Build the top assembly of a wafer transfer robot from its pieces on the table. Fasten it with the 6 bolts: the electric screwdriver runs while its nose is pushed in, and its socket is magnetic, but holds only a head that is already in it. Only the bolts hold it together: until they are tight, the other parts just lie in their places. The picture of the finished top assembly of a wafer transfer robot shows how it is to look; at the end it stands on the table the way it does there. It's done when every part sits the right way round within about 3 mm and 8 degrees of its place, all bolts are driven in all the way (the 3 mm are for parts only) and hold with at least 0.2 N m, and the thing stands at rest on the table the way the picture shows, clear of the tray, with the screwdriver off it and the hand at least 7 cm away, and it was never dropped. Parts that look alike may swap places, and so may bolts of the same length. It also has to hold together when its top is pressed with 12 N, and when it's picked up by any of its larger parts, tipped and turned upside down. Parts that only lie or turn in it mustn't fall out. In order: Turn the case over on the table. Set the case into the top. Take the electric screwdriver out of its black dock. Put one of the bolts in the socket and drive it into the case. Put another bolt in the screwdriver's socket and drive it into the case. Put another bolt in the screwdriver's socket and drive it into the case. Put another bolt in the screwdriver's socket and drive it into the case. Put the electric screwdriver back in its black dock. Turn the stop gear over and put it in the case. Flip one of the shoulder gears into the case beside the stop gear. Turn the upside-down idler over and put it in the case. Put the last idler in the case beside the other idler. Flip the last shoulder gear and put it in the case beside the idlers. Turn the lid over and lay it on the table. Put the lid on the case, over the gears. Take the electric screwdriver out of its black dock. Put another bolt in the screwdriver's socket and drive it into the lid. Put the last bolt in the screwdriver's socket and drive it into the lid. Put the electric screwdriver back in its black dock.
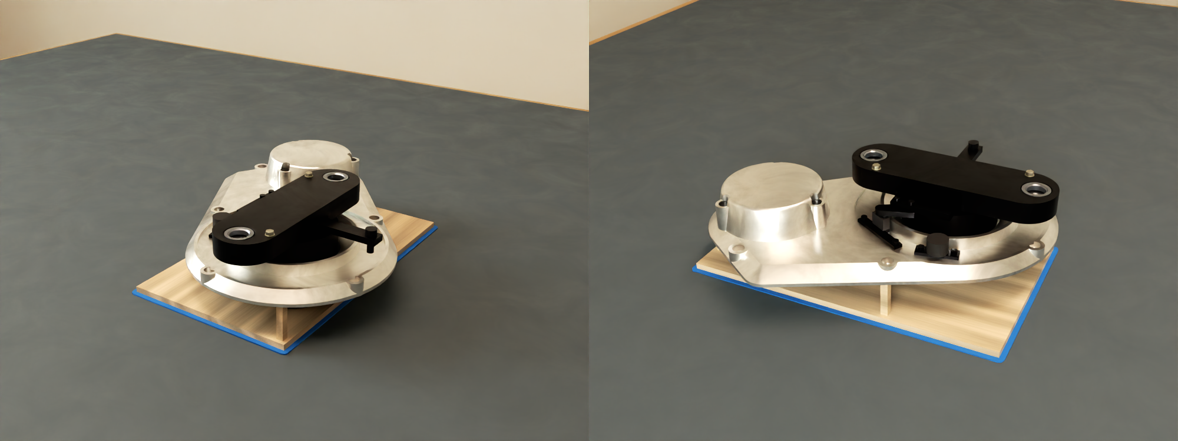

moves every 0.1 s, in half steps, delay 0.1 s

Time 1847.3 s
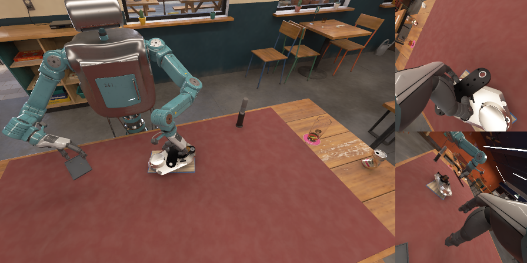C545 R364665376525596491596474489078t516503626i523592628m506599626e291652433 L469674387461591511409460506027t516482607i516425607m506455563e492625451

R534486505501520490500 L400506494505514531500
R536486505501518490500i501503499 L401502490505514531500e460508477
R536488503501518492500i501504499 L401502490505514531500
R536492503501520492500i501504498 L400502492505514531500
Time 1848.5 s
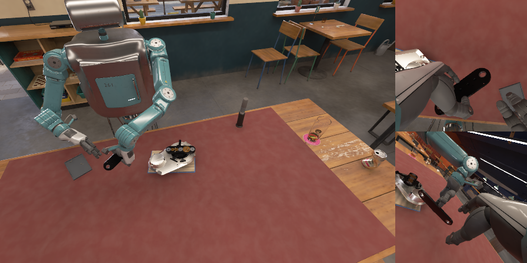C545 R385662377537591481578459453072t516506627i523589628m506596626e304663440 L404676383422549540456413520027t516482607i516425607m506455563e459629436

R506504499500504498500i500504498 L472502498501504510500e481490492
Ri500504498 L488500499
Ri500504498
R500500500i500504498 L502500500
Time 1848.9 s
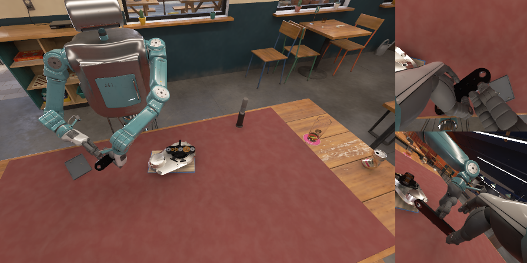C545 R387663377537591481576458450071t516507627i523589628m506596626e306664441 L396677383420542543464409520027t516482607i516425607m506455563e454628435

Ri500504498
Ri501504498
Ri501504498
Ri501504498
Ri500504498
Ri500504498
Ri500504498
Ri500504498
Ri501505498
Ri501505498
Ri501505498
Ri500504498
Ri500504498
Ri500504498
Ri500504498
Ri500504498
Ri501504498
Ri501505498
Ri501505498
Ri500505498
Ri500504498
Ri500504498
Ri500504498
Ri500504498
Ri501504498
Ri501504498
Ri501505498
Ri500505498
Ri500505498
Ri500504498
Ri500504498
Ri501504498
Ri501504498
Ri501504498
Ri500505498
Ri500505498
Ri500505498
Ri500504498
Ri500504498
Ri500504498
Ri501504498
Ri501504498
Ri501504498
Ri500505498
Ri500505498
Ri500505498
Ri500504498
Ri501504498
Ri501504498
Ri501504498
Ri500504498
Ri500504498
Ri500505498
Ri500505498
Ri500505498
Ri501504498
Ri501504498
Ri501504498
Ri500504498
Ri500504498
Ri500505498
Ri500505498
Ri500505498
Ri501504498
Ri501504498
Ri501504498
Ri500504498
Ri500504498
Ri500504498
Ri500505498
Ri501505498
Ri501505498
Ri501504498
Ri500504498
Ri500504498
Ri500504498
Ri500504498
Ri500505498
Ri501505498
Ri501505498
Ri501504498
Ri500504498
Ri500504498
Ri500504498
Ri500504498
Ri500504498
Ri501505498
Ri501505498
Ri501505498
Ri500504498
Ri500504498
Ri500504498
Ri500504498
Ri501504498
Ri501505498
Ri501505498
Ri500505498
Ri500504498
Ri500504498
Ri500504498
Ri500504498
Ri500504498
Ri501504498
Ri501505498
Ri501505498
Ri500505498
Ri500504498
Ri500504498 Lt500494499
Ri501504498
Ri501504498
Ri500504498
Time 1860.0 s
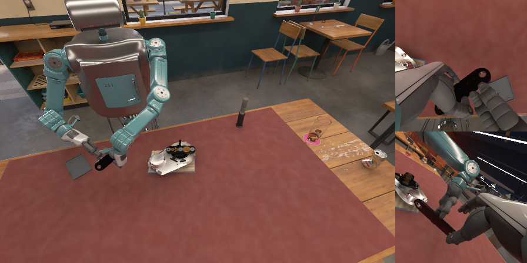C545 R387663377537591481576458450070t516507627i523589629m506596626e306664441 L397677383420542543463409520027t516482607i516425607m506455563e454628435

Ri500504498
Ri500505498
Ri501505498
Ri501505498
Ri500504498
Ri500504498
Ri500504498
Ri501504498
Ri501504498
Ri500505498
Ri500505498
Ri500505498
Ri501504498
Ri501504498
Ri500504498
Ri500504498
Ri500504498
Ri501504498
Ri501505498
Ri500505498
Ri500505498
Ri500504498
Ri501504498
Ri501504498
Ri500504498
Ri500504498
Ri500505498
Ri501505498
Ri501505498
Ri500504498
Ri500504498
Ri500504498
Ri501504498
Ri501504498
Ri500504498
Ri500505498 Lt500493498
Ri500505498
Ri501505498
Ri501504498
Ri500504498
Ri500504498
Ri500504498
Ri501504498
Ri501504498
Ri500505498
Ri500505498
Ri500505498
Ri501504498
Ri501504498
Ri500504498
Ri500504498
Ri500504498
Ri501505498
Ri501505498
Ri500505498
Ri500504498
Ri500504498
Ri501504498
Ri501504498
Ri500504498
Ri500504498
Ri500505498
Ri501505498
Ri501505498
Ri500504498
Ri500504498
Ri500504498
Ri501504498
Ri501504498
Ri500504498
Ri500505498
Ri500505498
Rt499498500i501506498
R504512498500504500500t499499500i501505498
R510528497502510500500t500498500i501505498m500501500
R514540497504510500500t500500499i500504498m501500500
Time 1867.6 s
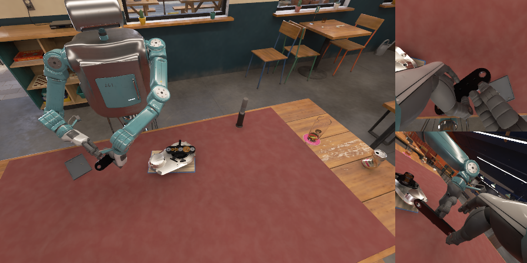C545 R387664376537591480575458450072t515506627i523590628m506596626e306664442 L397677383420542543463409520027t516481607i516424607m506455563e454628435

R514542495502506500500t500501500i500504498m500499500
R513538493500504500500i500504498m500499500
R511532493t500501500i500503498m500499500
R504520496t500501500i500503498
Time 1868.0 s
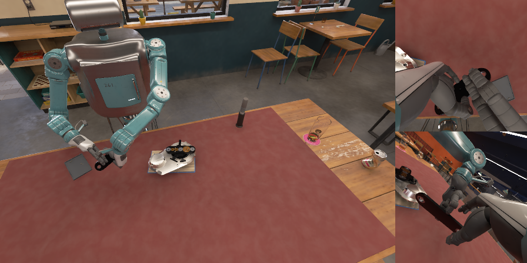C545 R390672375536591480573459445071t515506626i523589628m506595626e309667445 L397677383420542543463409520027t516481607i516424607m506455563e454628435

Ri500503498
Ri501504498
Ri501504498
Ri501504498
Ri500504498
Ri500504498
Ri500505498
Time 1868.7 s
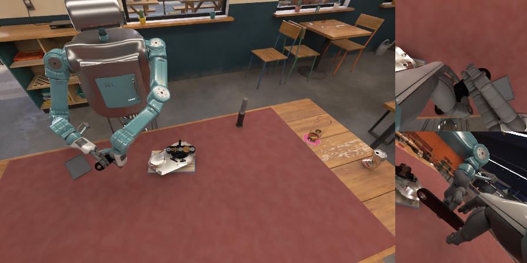C545 R391674375536591480573459445070t515507626i523588629m507595626e310667446 L397677383420542543463409520027t516481607i516424607m506455563e454628435

Ri500505498
Ri501505498
Rt500505500i500502498m500497500
Rt500506500
Rt500506500i500500498m500497500
Rt500506499i500498499m500496500
Rt500505499i500497499m500495499
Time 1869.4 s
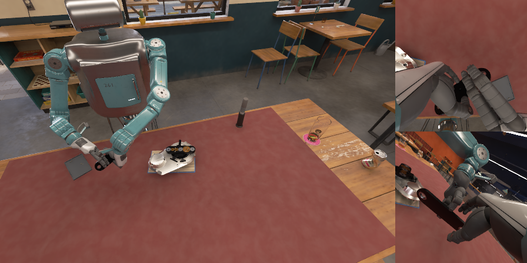C545 R391674375536591480573459445064t515512626i523589627m506592626e310667446 L397677383420542543463409520027t516481607i516424607m506455563e454628435

Rt500505498i500496499m500495499
Rt500508498i500492499m500492499
Rt500511497i500489499m500489499
Rt500511498i500489499m500489499
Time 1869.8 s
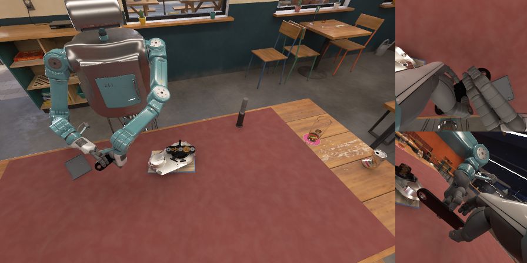C545 R391674375536591480573459445051t516519625i523584626m506586625e310667446 L397677383420542543463409520027t516481607i516424607m506455563e454628435

Rt501510498i500490499m500490499
Rt501508498i500491499m500491499
Rt500507498i500492499m500492499
Rt500506499i500494499m500494499
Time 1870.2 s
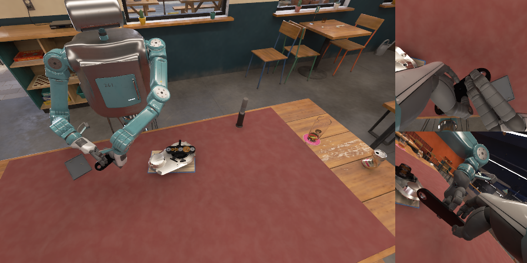C545 R391674375536591480573459445026t516531622i523571625m506573624e310667446 L397677383420542543463409520027t516481607i516424607m506455563e454628435

Rt500505500i500495500m500495500
Rt500504500i500496500m500496500
Rt500504500i500496500m500496500
Rt500505499i500495499m500496499
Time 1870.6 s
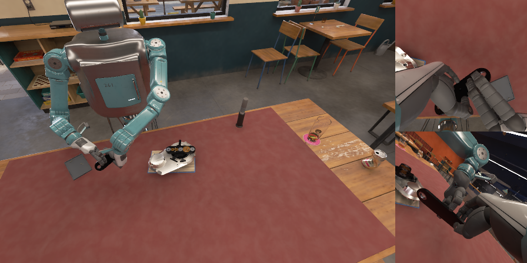C545 R391674375536591480573459445012t516537621i523564624m506566623e310667446 L397677383420542543463409520027t516481607i516424607m506455563e454628435

Rt500505499m500496500
Rt500505499i500496500m500496500
hold
Rt500499501i500499501m500499501
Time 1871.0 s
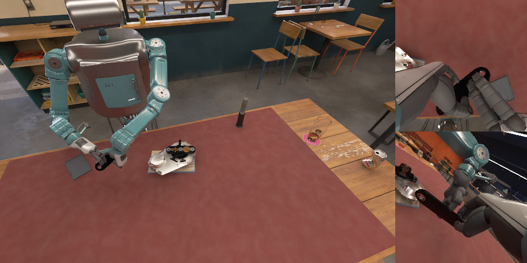C545 R391674375536591480573459445004t516541621i523559624m506561623e310667446 L397677383420542543463409520027t516481607i516424607m506455563e454628435

Rt500501500i500498499m500499500
Rt500504499i500497499m500497499
Rt500506498
Rt500507498i499496499m500496499
hold
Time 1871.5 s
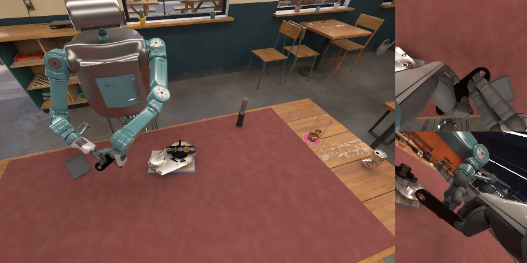C545 R391674375536591480573459445002t516542621i523558624m506559623e310667446 L397677383420542543463409520027t516481607i516424607m506455563e454628435

Rt501507498i499495499
hold
Rt501508497
Ri500495498m499496499
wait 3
Rt501509497
hold
Ri499495499
hold
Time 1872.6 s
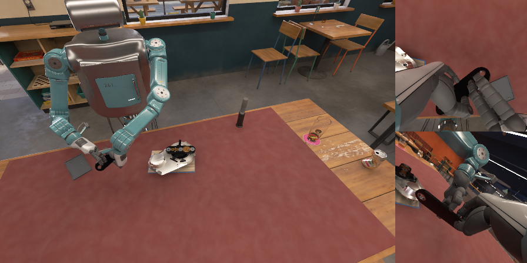C545 R391674375536591480573459445001t516542622i524557625m506558624e310667446 L397677383420542543463409520027t516481607i516424607m506455563e454628435

Ri498494499 Lt500496499i501504499
Ri498494498m500496499 Lt500499500i500501500
Rt501510497 Lt500501500i500499500
Ri499493498 Lt499502501i500499500
Rt501510496m500496498 Lt500503501i500498500
Rt501511496m500495498
